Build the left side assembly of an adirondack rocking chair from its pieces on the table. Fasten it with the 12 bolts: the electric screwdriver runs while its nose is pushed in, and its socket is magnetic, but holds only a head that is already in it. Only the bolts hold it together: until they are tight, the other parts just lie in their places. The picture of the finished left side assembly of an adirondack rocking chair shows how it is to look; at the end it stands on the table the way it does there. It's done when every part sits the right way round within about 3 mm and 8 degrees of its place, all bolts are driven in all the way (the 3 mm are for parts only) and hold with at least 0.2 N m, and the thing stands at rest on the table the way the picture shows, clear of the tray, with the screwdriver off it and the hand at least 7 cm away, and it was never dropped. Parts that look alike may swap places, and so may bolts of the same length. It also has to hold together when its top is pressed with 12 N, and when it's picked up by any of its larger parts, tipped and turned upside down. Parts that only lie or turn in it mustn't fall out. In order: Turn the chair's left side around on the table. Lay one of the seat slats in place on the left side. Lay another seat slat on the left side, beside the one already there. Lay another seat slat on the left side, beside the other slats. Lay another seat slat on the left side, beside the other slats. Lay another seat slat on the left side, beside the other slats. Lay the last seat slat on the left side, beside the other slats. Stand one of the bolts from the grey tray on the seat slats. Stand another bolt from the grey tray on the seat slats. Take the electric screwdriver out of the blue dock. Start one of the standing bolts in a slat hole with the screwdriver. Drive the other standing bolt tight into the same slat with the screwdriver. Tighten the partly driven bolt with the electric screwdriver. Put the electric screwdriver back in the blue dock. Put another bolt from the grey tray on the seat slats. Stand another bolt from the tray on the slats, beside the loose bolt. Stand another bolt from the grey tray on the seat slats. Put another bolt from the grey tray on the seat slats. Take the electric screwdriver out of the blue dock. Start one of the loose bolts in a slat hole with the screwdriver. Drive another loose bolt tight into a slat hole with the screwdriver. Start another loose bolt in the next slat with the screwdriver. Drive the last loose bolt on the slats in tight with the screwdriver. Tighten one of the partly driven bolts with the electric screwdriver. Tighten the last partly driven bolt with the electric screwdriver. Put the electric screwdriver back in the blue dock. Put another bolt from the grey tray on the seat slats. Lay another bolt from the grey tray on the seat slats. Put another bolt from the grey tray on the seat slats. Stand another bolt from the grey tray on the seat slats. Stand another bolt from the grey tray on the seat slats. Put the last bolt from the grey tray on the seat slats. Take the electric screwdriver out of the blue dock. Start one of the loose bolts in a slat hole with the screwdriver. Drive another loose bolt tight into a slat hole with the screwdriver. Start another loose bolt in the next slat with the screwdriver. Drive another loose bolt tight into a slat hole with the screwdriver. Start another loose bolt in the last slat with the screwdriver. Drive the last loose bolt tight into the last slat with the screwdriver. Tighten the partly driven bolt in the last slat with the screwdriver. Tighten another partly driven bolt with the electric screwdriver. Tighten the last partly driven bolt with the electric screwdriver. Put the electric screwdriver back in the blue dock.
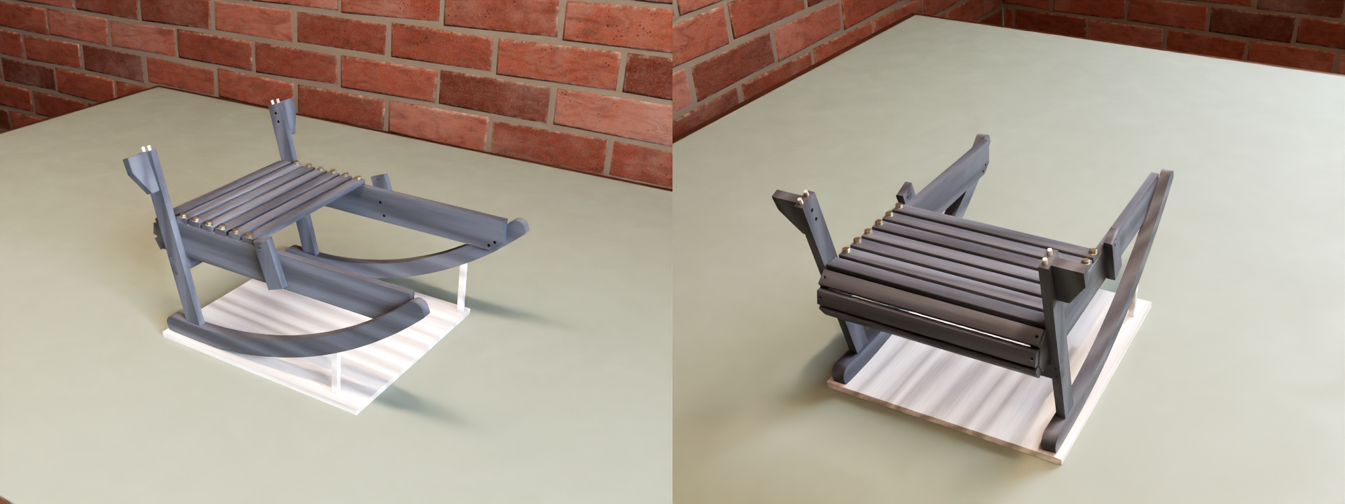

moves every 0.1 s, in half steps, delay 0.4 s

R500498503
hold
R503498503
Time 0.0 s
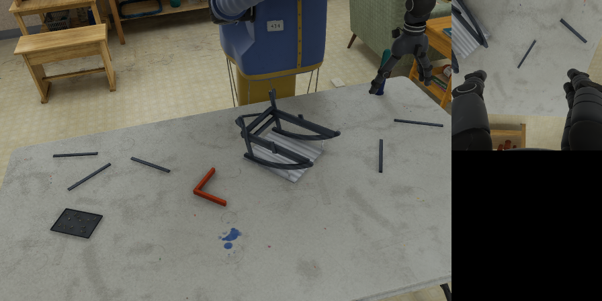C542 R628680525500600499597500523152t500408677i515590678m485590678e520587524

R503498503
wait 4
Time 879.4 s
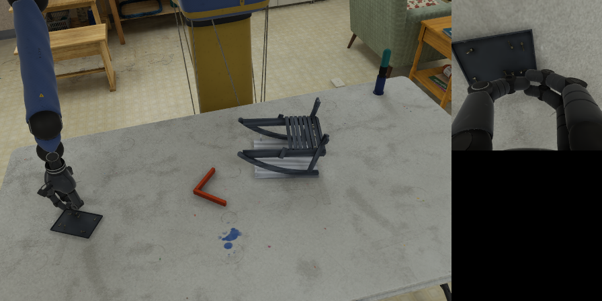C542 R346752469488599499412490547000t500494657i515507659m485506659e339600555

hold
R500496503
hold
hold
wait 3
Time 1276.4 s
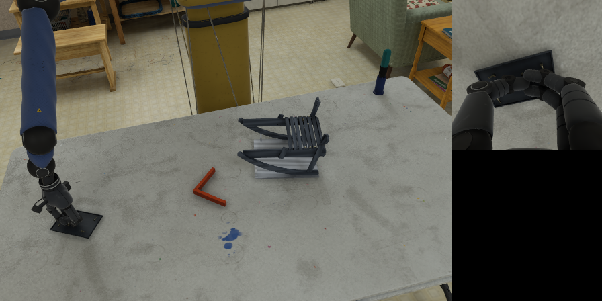C542 R349757456500600499417500555000t500493657i515504659m485505659e351603546

R563466529500504500500i500500499
R577462535501504499500
R587458536501504499500m500498499
R590458539500504500500t500503499i500499500
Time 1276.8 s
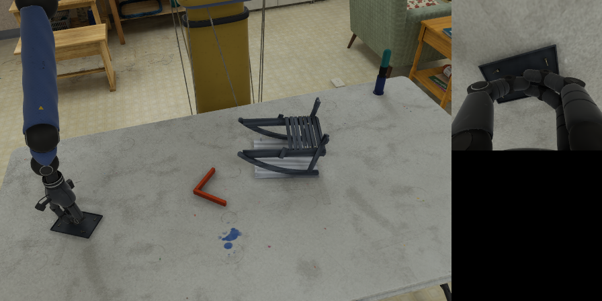C542 R353755457500600499417500556000t500494657i515504659m485505659e349600546

R592458540500504500500t500503498i500498499m500497498
R590458539501504499500m500497499
R590460539503504500500t500501499i500499500m500498499
R589460537503504500500t500502499
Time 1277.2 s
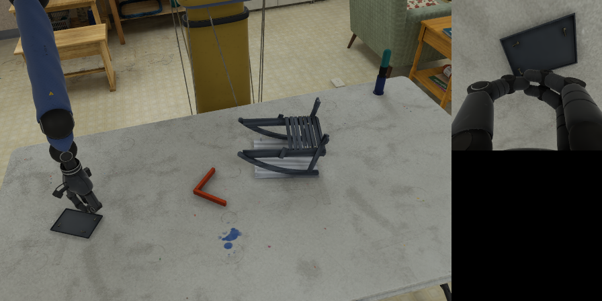C542 R369748463500600499419501558000t500494657i515504658m485505659e344594548

R589460537501504499500e517486485
R586458537501504499500t500502499
R587454536501504499500t500501499
R587454539503506500500i500501500
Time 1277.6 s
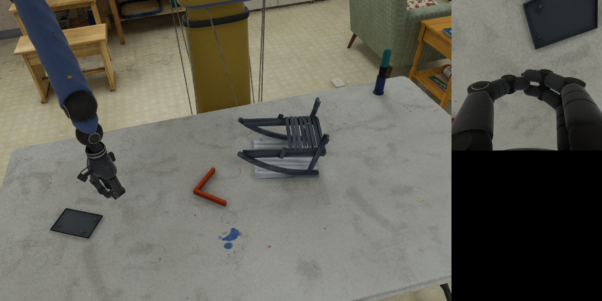C542 R389739471500600498421501561000t500494657i515504659m485505659e343590548

R589462540
R592472540500504500500t500502499i500500499
R593482538500504500500t500503498i500499499e543502475
R594486537501504501500
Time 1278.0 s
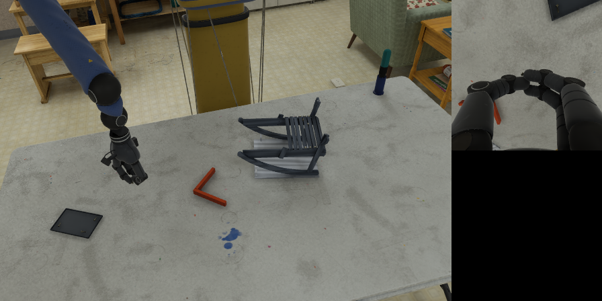C542 R406731477500600498423501563000t500494658i515504659m485506659e345586546

R599490538500504500500
R597496543501504499500m500497499
R596496541501504499500e557512472
R596498541500504500500
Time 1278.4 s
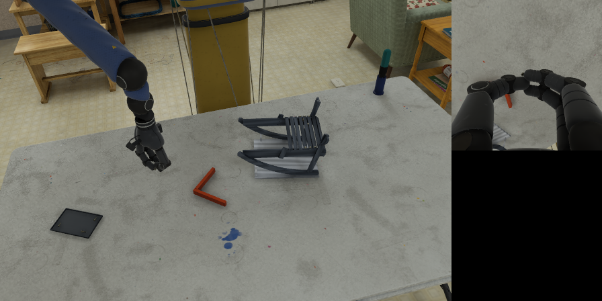C542 R428724486500600498425501566000t500494657i515504659m485506659e352585542

R599498544500504500500t500502499m500498499
R602494544501504499500
R599496544501504499500
R599498544500504500500e577514477
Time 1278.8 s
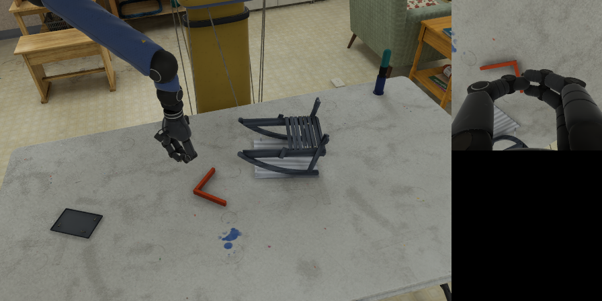C542 R449724494500600499427501569000t500494657i515504659m485505660e363587536

R597498540500504500500
R597498537500504500500
R596500538500504500500
R597498540500504500500
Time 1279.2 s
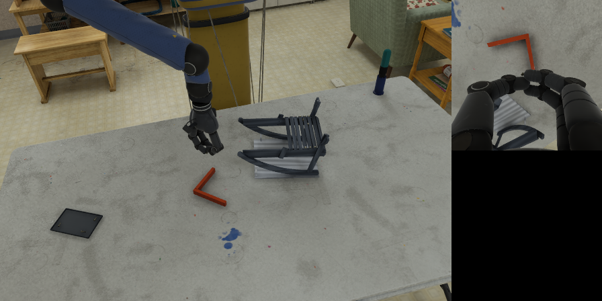C542 R471723502501600499430501571000t500494657i515504659m485505660e378590530

R597498540500504500500e587514489
R597498540500506500500
R599498541
R597498543500504500500
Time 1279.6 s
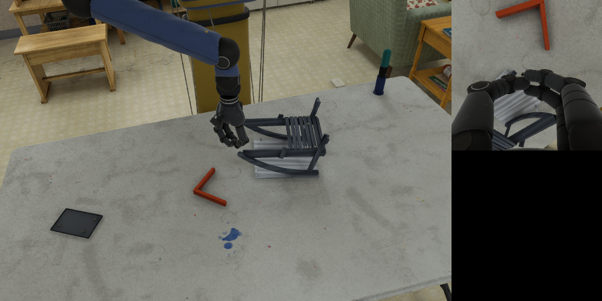C542 R492724510501600499432501573000t500494657i515504659m485505660e396593525

R597498543499504499500
R597500543499504499500e592514505
R599498541500504500500
R597494540500504500500
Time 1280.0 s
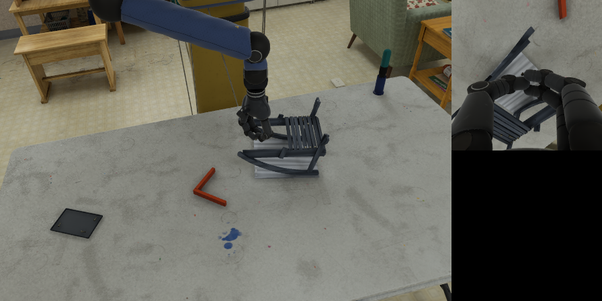C542 R514724518500600500435501576000t500494657i515504659m485505660e415596523

R594496540499504499500
R590498536499504499500
R577498532500504500500e581496516
R562496528e574472512
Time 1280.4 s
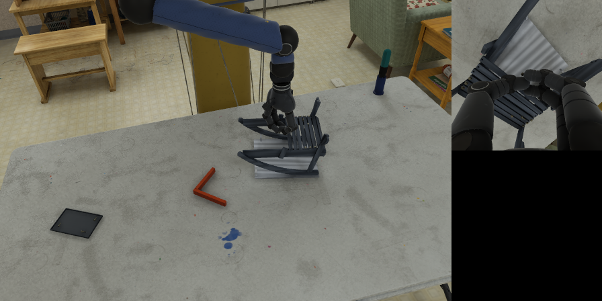C542 R535724526501600500437501578000t500494657i515504659m485505660e435599523

R542494520499502499500
R524496515
R510498507
R503498503
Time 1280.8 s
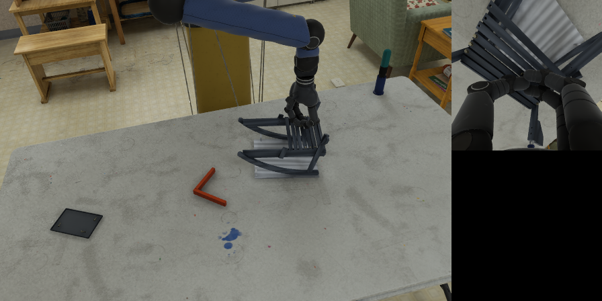C542 R553724533501600500439501579000t500494657i515504659m485505660e454600526

hold
hold
hold
hold
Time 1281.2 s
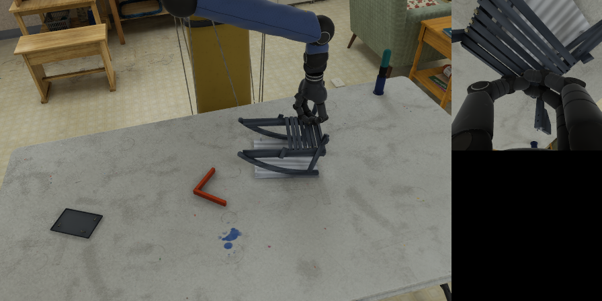C542 R561724536501600499440501580000t500494657i515504659m485505660e461598528

hold
hold
hold
hold
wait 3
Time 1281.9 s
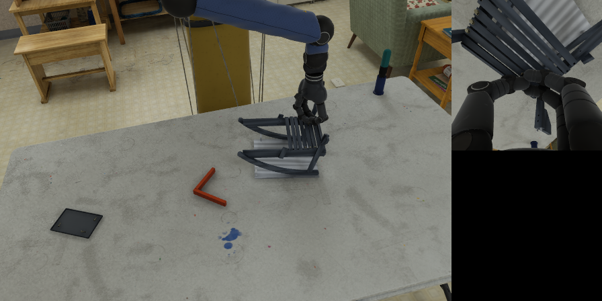C542 R561724536501600499440501580000t500494657i515504659m485505660e461598527

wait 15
R501500501499500501500
R501504501
R503506503
R502508504499500501500
R502508504
R500506503
R500504503
hold
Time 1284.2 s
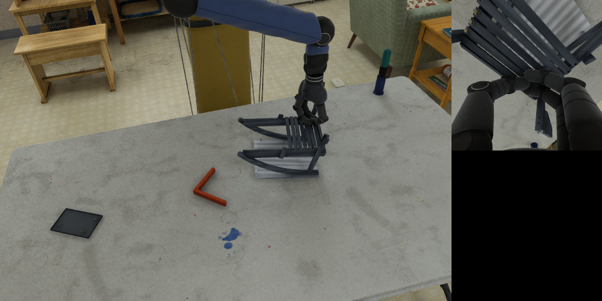C542 R561725536501600499440501580000t500494657i515504659m485505660e462598528

hold
hold
hold
hold
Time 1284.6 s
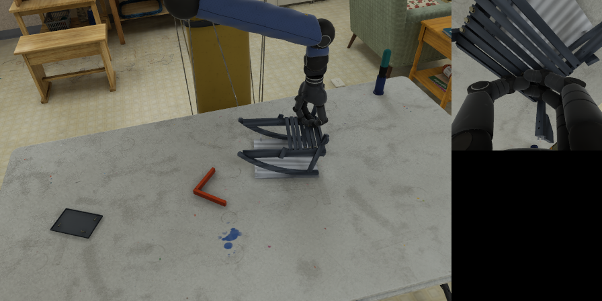C542 R561727536500600499440501580000t500494657i515504659m485505660e462599528

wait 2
Rt500501499
Rt500501500i500500501m500499500
Rt500500501i500501501
Rm500500499
Rt500499500i500501500m500500499
Rt500497500i500504501m500503500
Rt500494500i500507500m500506500
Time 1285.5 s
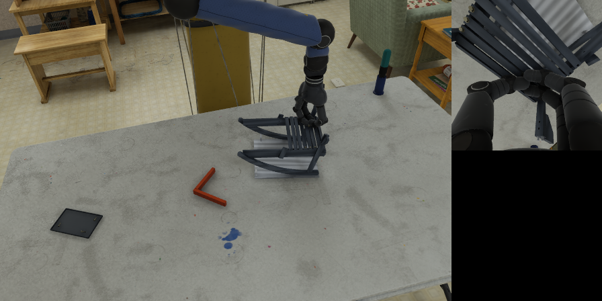C542 R561727536500600498440501580000t500494658i515504659m485505660e462599528

Rt500493500i500508500m500507500
hold
hold
hold
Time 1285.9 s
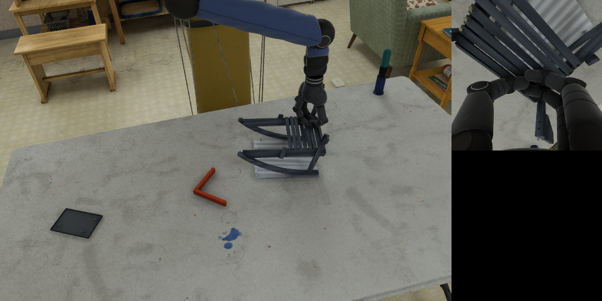C542 R561727536500600498440501580000t500492658i515506660m485507660e462599528

hold
hold
R502494504
R502490504e506490500
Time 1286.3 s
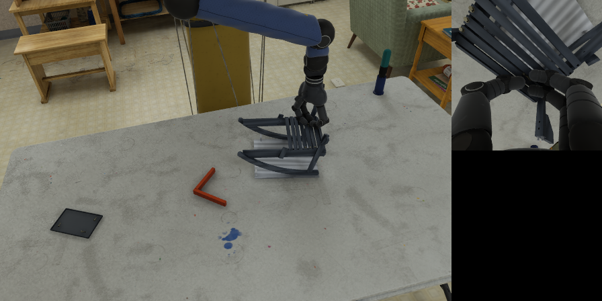C542 R561727536500600498440501580005t500486658i515513660m485513660e462599528

R500484503
R500480503
R500476503
R501476501
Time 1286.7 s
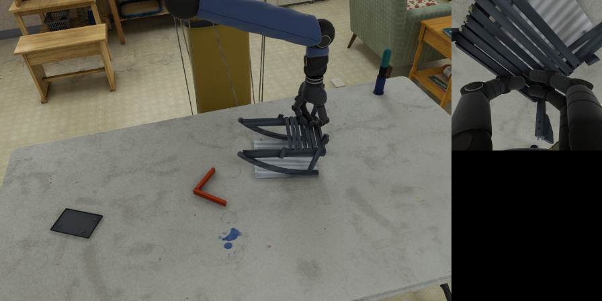C542 R561726536500600498440501580006t500485658i515514660m485513660e462599528

R501482501
R501488501
hold
hold
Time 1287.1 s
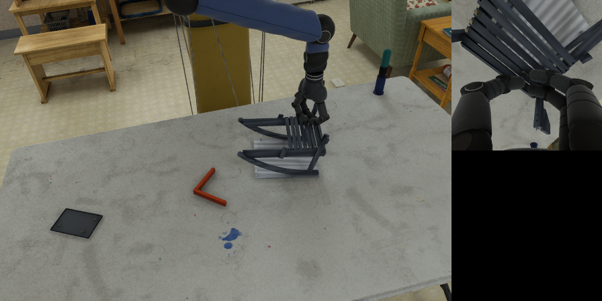C542 R561723537500600498440501580006t500485658i515514660m485513660e462596528

hold
hold
hold
hold
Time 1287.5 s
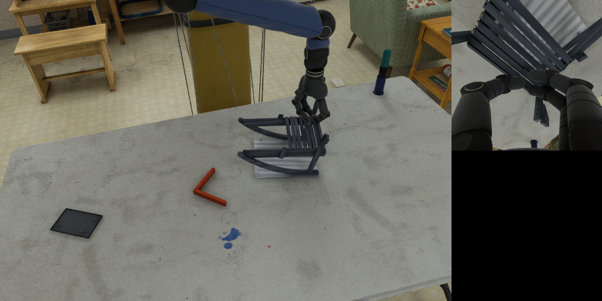C542 R561720536500600498440501580006t500485658i515514660m485513660e462594527

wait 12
R499498501
R493498499
R483496495
R464496488501498501500
R447498483
R429498474501498501500
R416498467501496501500
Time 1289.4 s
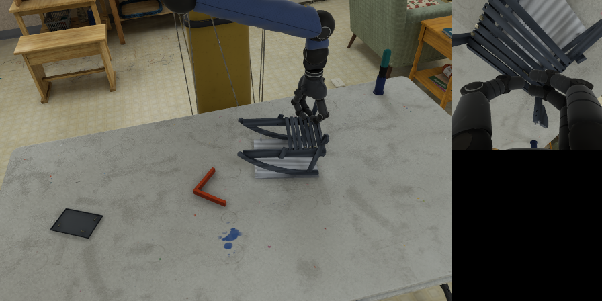C542 R560720536500600498440501580006t500485658i515514660m485513660e461594527

R404500462503496500500
R400500463503496500500
R401498462501496501500e411486490
R404496462501496501500
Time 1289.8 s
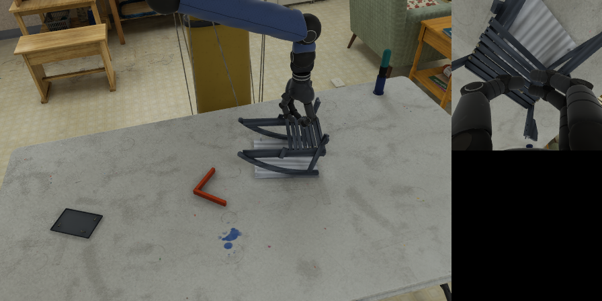C542 R546720531499600499439500579006t500485658i515514660m485513660e450593524

R406496463503496503500
R404496464503496503500
R401496465503496503500e417484504
R401496462501496501500
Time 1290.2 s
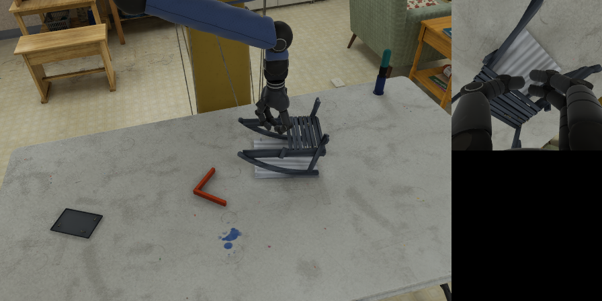C542 R524720522499600500436499577006t500485658i515514660m485514660e430591522

R406498463501496501500
R409500466501496501500t500496500i500504500m500504500
R406498466501496501500t500488500i500512500m500512500
R403500466503496503500e425488515
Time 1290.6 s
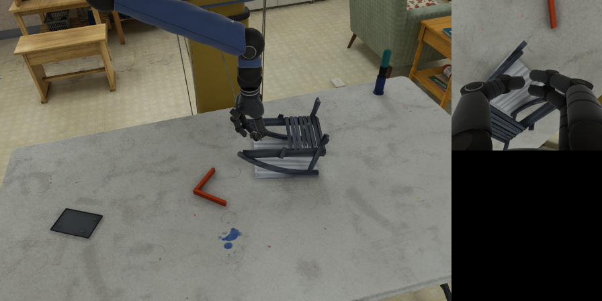C542 R502720514498600502434497575006t500485658i515514660m485514660e410588522

R401500465503496503500
R403498463501496501500t500497500
R403494463501496501500e437486520
R401498467
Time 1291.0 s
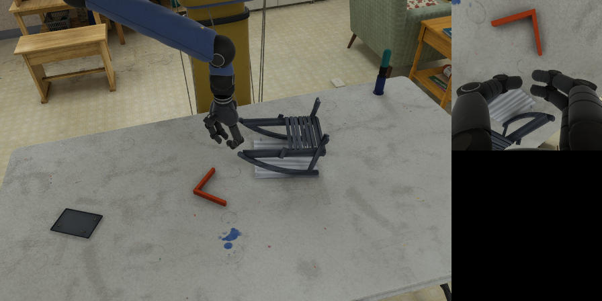C542 R481720507498600504431496573020t500478658i515521660m485520660e393585525

R404498464501498501500
R400502466501496501500
R401496462501496501500e450488521
R401496462501496501500
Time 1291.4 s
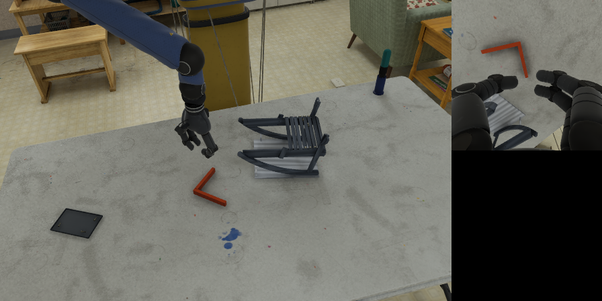C542 R459720498497600505429494570030t500473658i515526660m485525660e377582529

R403498463501496501500
R403502466501496501500
R406510466500496503500
R409516466500496503500
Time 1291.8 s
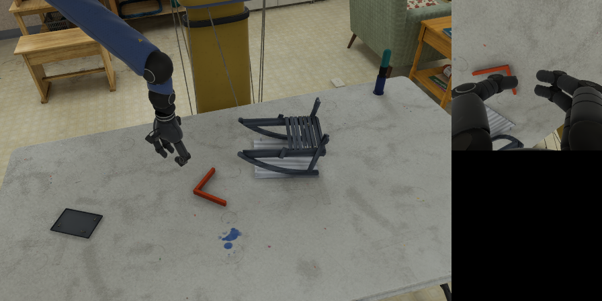C542 R437721491496600507427492568030t500473658i515526660m485525660e364580535

R410524467500496503500e487510507
R413528467501496501500
R411532466501496501500
R407538467500496503500
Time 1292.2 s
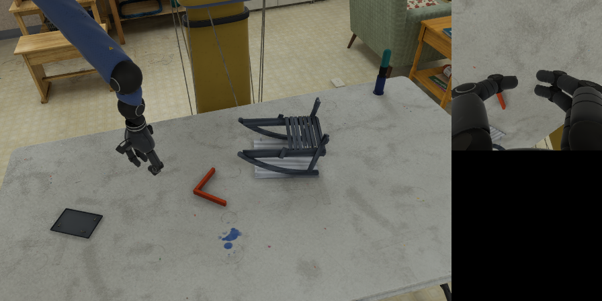C542 R415723483495600508425491566030t500473658i515526660m485525660e355579540

R409534466500496503500
R409532469500496503500
R409532469500496503500
R409534469499496501500e506550500
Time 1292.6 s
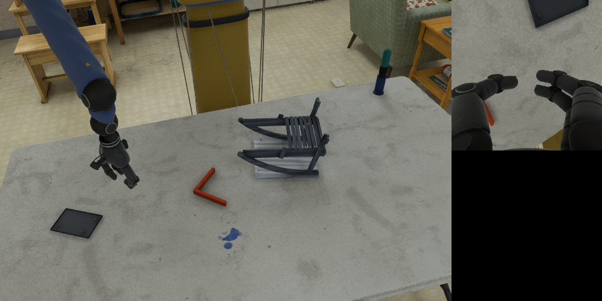C542 R395730475494599510423489563030t500473658i515526660m485525660e352581542

R410534467499496501500
R409534466500496503500
R413530464500496503500
R417530468500496503500e544568489
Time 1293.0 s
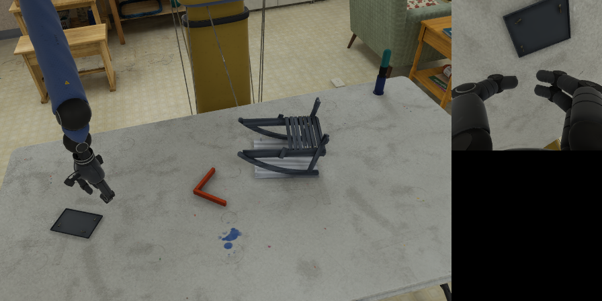C542 R376737469492599511422487561030t500473658i515526660m485525660e352587542

R427524475
R444520483499498501500
R463510487
R477506495500498503500
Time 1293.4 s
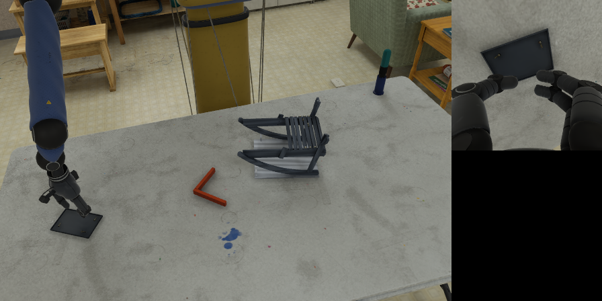C542 R353747460491599513420486558030t500473658i515526660m485525660e356596541

R490498499
hold
R500496506499500501500
hold
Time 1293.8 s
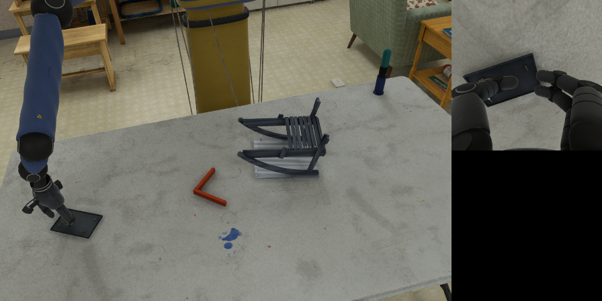C542 R343751457491599513419485557030t500473658i515526660m485525660e362606539

hold
hold
hold
R503496506
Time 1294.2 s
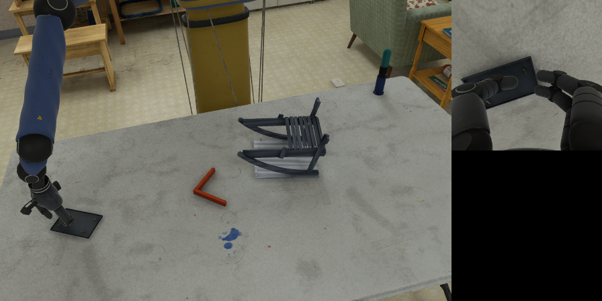C542 R341751456490599513419485556030t500473658i515526660m485525660e364607539

hold
hold
hold
hold
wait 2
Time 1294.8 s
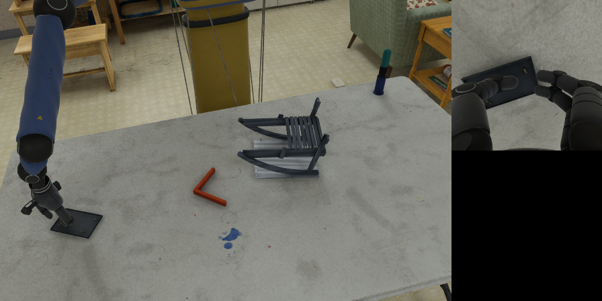C542 R341752456490599512419485556030t500473658i515526660m485525660e364607539

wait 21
R502496504t500504500i500498500m500498500
R502500504t500513500i500489500m500489500
R502504504t500512500i500488500m500488500
R502512504t500499500i500500499m500500499
R502518504t500500499i500500499m500500499
R502518504t500503498i500498499m500498499
R502512504t500507497i500495499m500495499
R502508507
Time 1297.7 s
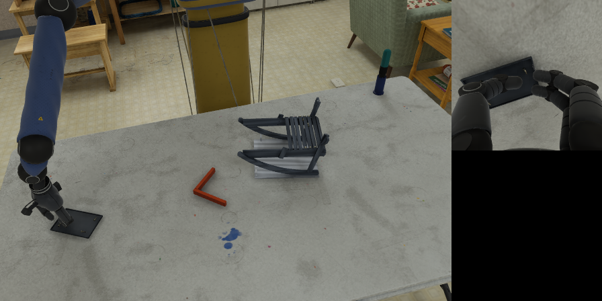C542 R341752456490599513419485556017t500481659i515520660m485520660e365608539

R499504507t500503499i500497499m500497499
R499504504i500497499m500497499
R502502504t500502500
R503500506t500502500i500498500m500498500
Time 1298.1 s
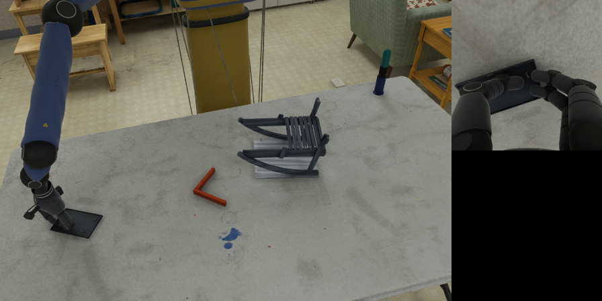C542 R341757455490599513419485556008t500485657i515516659m485516659e369613538

R502500507t500502500i500498500m500498500
Rm500498500
R503494506500500500500t500496503i500502502m500502502
Rt500494504
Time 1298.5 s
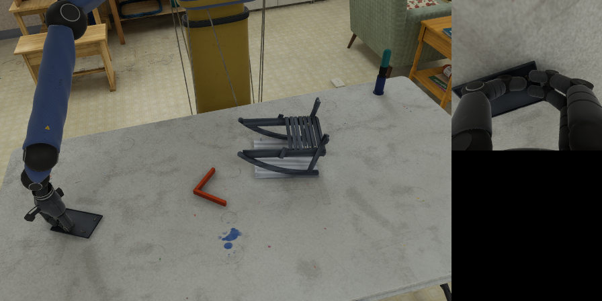C542 R341759455490599513419485556002t500488656i515512658m485512658e370615538

Ri500502502
hold
Rt500496503
hold
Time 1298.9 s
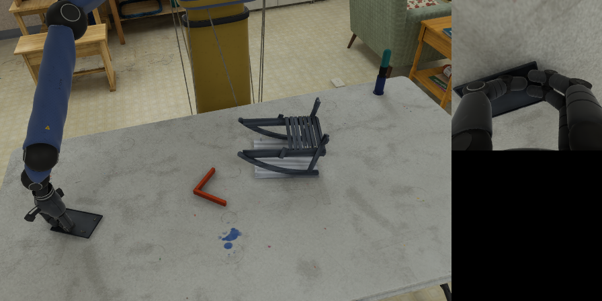C542 R341759455491599512419485556001t500488657i515512659m485512659e370615538

hold
R500500508t500496503
R500502511
R499504513
hold
Rt500496504
hold
